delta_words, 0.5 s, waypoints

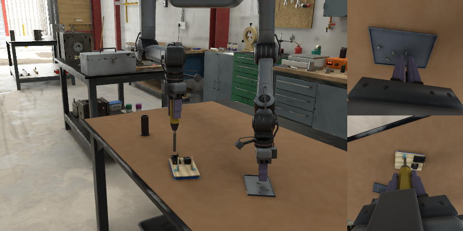R 5 346 1157, 0 100 1, -43 0 90, 32. L 330 559 1073, 7 100 -1, 18 0 98, 10. Base. Camera 594, 0 29 96, 100 -1 0

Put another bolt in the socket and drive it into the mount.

R right 0 tipaway 0 close 32 L down 4 near 1 tipaway 0 B500500500
